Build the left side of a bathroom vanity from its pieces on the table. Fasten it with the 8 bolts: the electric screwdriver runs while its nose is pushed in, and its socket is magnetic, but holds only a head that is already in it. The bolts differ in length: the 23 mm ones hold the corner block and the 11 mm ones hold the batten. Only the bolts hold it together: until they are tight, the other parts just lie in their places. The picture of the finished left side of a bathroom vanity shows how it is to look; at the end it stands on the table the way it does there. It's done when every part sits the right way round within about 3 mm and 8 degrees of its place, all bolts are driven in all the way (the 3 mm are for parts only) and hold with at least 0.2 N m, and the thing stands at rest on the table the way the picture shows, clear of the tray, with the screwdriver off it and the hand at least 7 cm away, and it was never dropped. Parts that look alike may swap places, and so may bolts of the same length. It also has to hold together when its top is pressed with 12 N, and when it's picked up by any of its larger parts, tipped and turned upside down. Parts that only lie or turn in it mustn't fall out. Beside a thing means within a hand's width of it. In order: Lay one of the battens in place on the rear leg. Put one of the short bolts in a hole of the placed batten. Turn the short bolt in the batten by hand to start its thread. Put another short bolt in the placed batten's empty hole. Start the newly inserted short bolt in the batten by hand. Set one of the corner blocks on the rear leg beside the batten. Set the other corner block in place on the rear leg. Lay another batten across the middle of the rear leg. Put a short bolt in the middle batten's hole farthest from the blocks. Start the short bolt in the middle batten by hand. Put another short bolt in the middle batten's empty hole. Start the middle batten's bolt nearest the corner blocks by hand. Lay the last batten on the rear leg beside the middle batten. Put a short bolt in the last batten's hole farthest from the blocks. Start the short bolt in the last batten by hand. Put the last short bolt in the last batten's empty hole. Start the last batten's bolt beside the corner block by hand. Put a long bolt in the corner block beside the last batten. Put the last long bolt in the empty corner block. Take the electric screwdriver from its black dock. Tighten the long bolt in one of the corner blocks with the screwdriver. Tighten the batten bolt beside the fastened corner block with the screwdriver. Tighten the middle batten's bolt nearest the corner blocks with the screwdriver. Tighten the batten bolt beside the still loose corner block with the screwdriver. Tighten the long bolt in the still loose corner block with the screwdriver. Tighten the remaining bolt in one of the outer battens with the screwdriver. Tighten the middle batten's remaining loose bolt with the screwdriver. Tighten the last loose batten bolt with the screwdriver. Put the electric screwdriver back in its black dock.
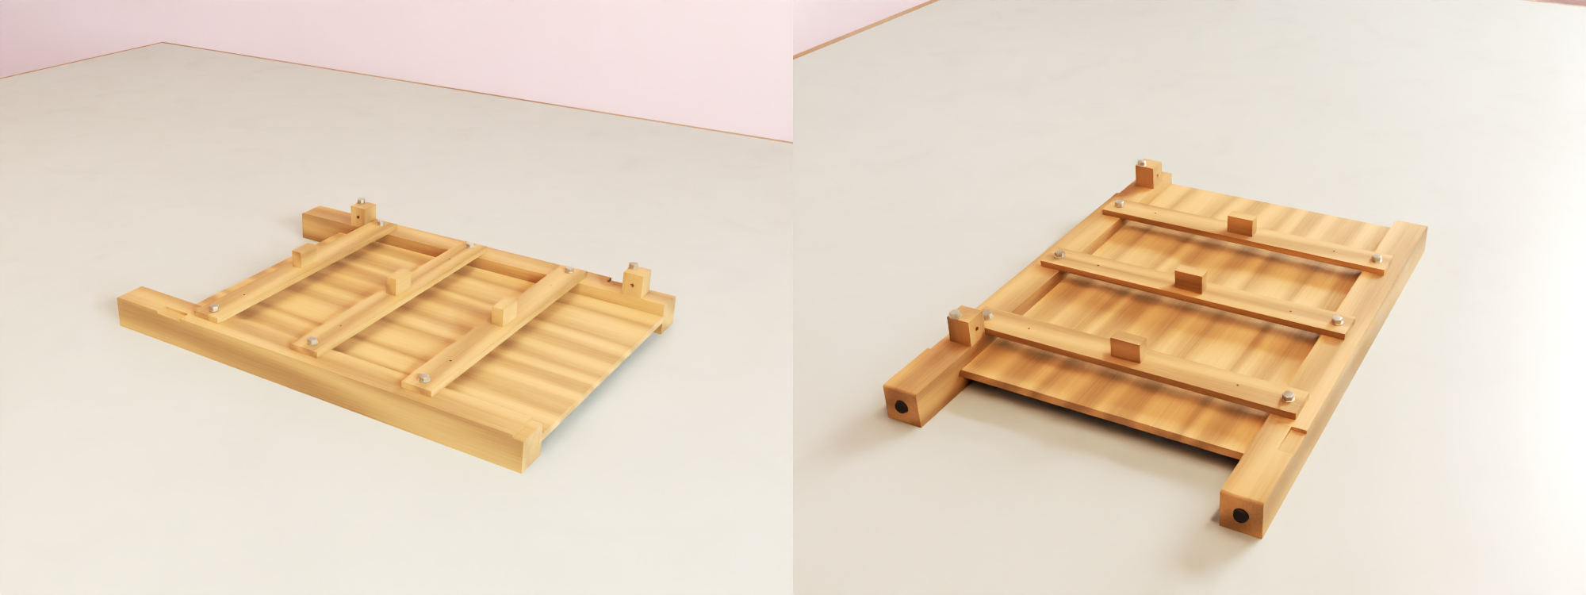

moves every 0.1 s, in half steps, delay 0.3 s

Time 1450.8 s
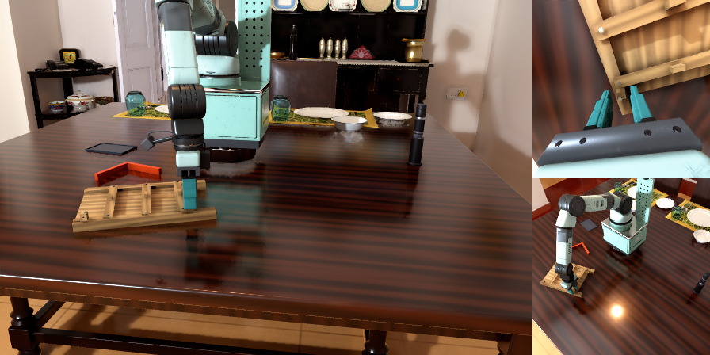C519 R457593484499600500486500599046e444470535

R500422514
R500422514
R500426514
R501442513
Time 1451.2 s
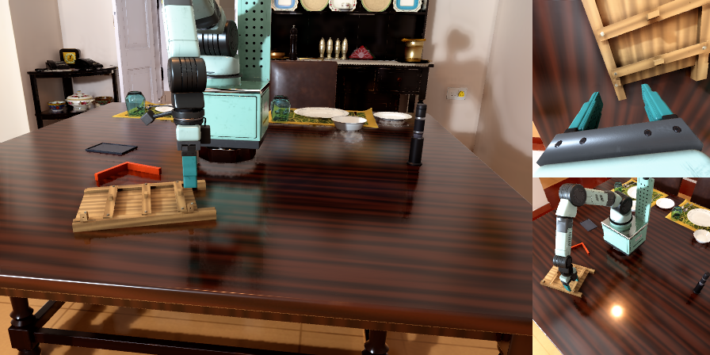C519 R457577487499600500486500599070e443458543

R502458508
R498474506
R498482503
R501490503
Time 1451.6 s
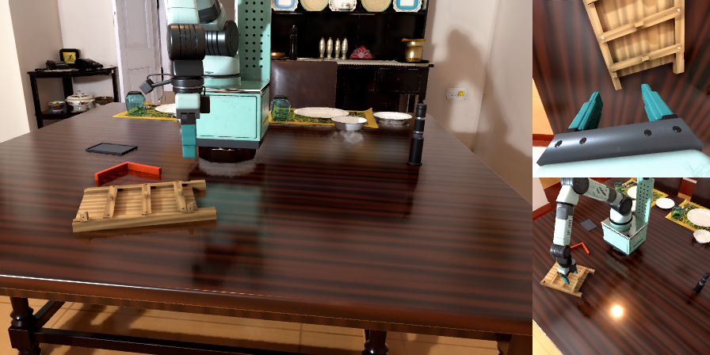C519 R457563490499600500486500599070e443449549

hold
hold
hold
hold
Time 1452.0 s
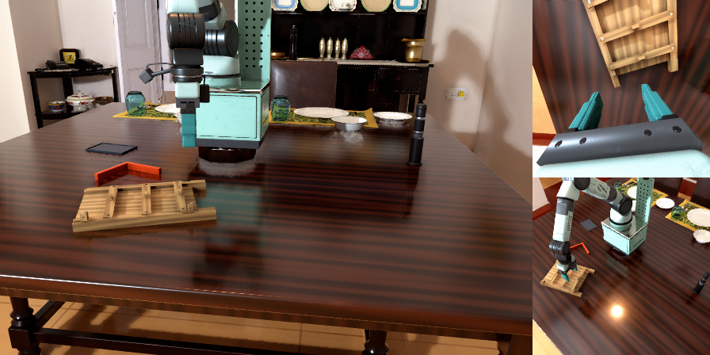C519 R457560491499600500486500599070e443448551

hold
hold
hold
hold
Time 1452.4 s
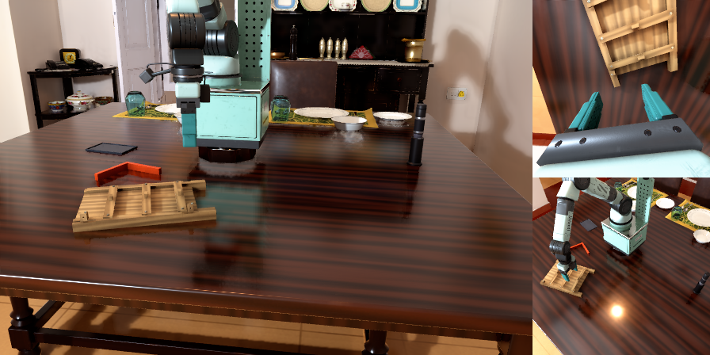C519 R457560491499600500486500599070e443448551

hold
hold
hold
hold
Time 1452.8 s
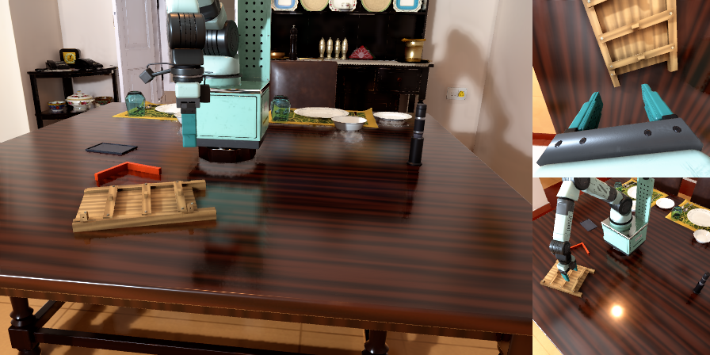C519 R457560491499600500486500599070e443448551

done
